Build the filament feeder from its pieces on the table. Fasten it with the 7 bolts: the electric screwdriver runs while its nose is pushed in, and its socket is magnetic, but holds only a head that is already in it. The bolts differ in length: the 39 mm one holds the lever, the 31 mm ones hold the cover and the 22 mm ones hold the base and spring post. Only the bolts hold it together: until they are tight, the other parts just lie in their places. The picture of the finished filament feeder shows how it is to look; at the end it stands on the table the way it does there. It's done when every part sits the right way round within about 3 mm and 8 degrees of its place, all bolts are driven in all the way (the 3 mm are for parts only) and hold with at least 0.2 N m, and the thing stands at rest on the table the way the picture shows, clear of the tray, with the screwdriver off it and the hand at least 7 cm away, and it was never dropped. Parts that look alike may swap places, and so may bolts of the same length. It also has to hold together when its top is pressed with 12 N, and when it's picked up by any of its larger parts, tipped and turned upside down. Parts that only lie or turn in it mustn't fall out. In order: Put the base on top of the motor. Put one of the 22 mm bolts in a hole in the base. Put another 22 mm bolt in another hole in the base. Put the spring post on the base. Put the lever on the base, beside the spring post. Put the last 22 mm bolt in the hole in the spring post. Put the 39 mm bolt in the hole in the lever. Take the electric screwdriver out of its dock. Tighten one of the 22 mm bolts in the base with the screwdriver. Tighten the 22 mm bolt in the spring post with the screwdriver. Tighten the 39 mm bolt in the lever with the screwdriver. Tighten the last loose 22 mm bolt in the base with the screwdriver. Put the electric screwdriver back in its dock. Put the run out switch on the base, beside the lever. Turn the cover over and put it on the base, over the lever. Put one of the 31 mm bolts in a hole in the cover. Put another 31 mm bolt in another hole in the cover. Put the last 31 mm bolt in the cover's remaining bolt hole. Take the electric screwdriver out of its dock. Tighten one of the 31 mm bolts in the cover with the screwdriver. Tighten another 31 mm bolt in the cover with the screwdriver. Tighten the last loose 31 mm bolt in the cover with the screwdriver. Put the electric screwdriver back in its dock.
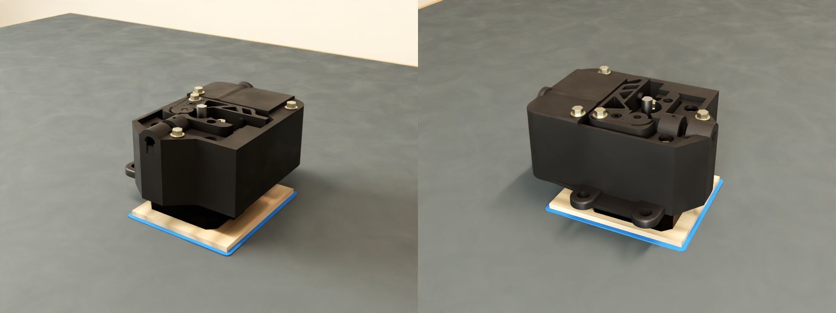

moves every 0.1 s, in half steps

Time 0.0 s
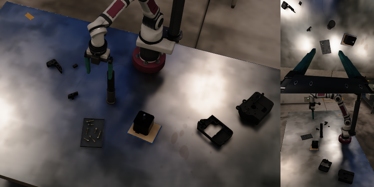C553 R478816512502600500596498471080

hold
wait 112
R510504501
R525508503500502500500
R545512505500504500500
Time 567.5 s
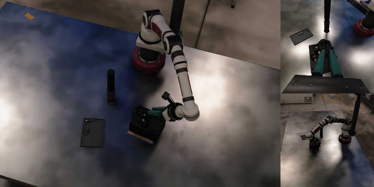C553 R532858499449571548572504570016

R415500500466532484500
R411508499464534484497
R409514497464536484500
R409518497462536487500
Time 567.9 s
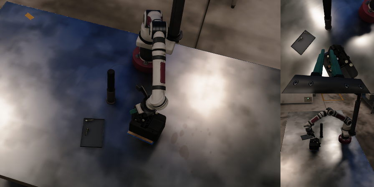C553 R513859498471588538588509547017

R411522497462536489500
R411526495464536488500
R409532495464534488500
R411536495465534490500
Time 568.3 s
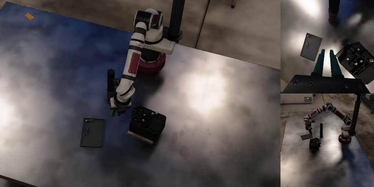C553 R493865497488598519598509518017

R413540495467534492500
R417546494467532494500
R421552496467530494500
R433552496471526495500
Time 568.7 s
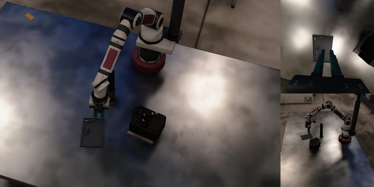C553 R475875495497600496600503491017

R443548497477522497500
R459538497484516498500
R473528497490510499500
R486516498494504501500
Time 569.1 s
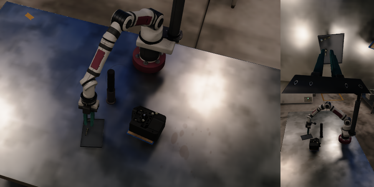C553 R465883495499599484597498478017

hold
hold
hold
hold
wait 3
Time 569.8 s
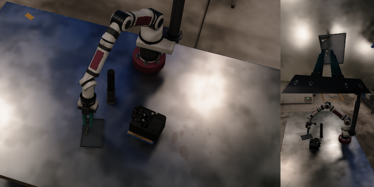C553 R465884495498599483597498478017

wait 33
R500502500
R500506498
R500510498
R500514498
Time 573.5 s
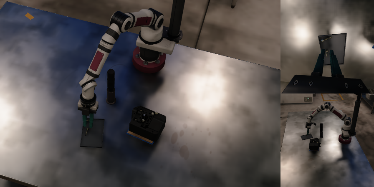C553 R465885495498599483597498478017

R500516496
R500518496
R500516498
R500512498
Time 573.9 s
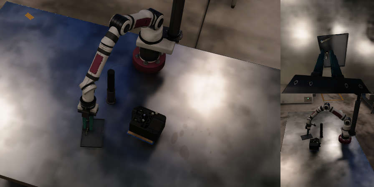C553 R465889494498599483597498478017

R500508498500498500500
R500506500
hold
R500502500500500500483
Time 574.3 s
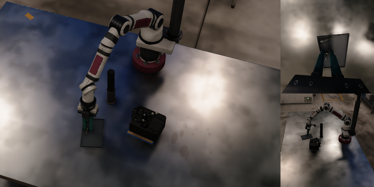C553 R465889494498599483598498478017

hold
hold
R500502500
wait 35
R500498500
R500494500
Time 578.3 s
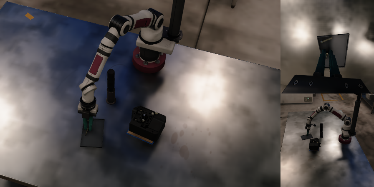C553 R465889494498599483598498478011

R506484497498504496500
R515476492497508490500
R528470484496514482500
R543468477493522473500
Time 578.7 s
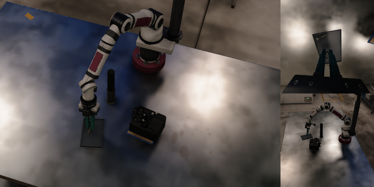C553 R469884491506598480595489470011

R559468473491530463500
R569468469493534457500
R575468469496536450500
R577470470500536448500
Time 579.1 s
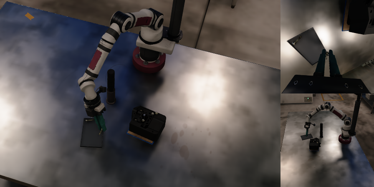C553 R484877486530591473576460449011

R577468472506534447500
R576468477510532446500
R576466479516530446500
R576466481519528445500
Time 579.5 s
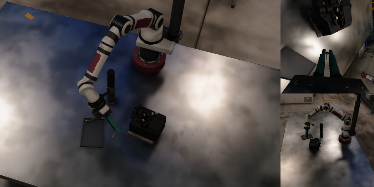C553 R501870481556578471542443429011

R575466485524526447500
R575466487528524448500
R573466491532520448500
R572468495534516449500
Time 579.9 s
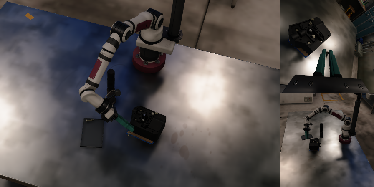C553 R517863479577559475509452413011

R568468498538514451500
R568468500543510452500
R567472502541508457500
R559478503540506461500
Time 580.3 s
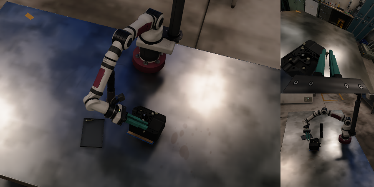C553 R532857480591538484491481402011

R547486502532502468500
R532496502523502477500
R520502502514502486500
R508506499507500495500
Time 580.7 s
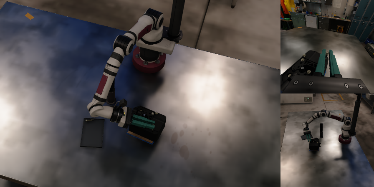C553 R538856481596527488489498401011

R502508500
R500504500
hold
hold
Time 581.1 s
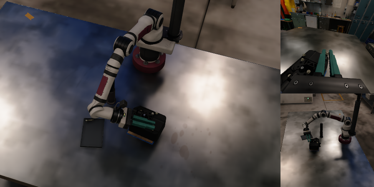C553 R538857480596527489489498401011

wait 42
R500502500
R498506500
R496508500
R498508500
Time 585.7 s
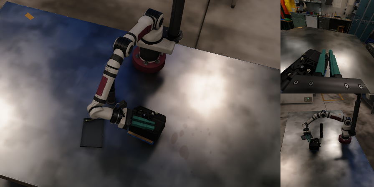C553 R537858481596527489489498401011

R500508500
R502506500
R502504500
R502504500
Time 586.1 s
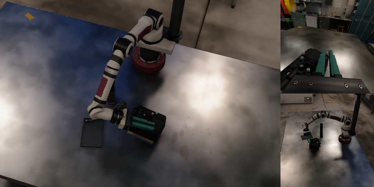C553 R538859480596527489489498401011

R502504500
R502502500
hold
R502502500
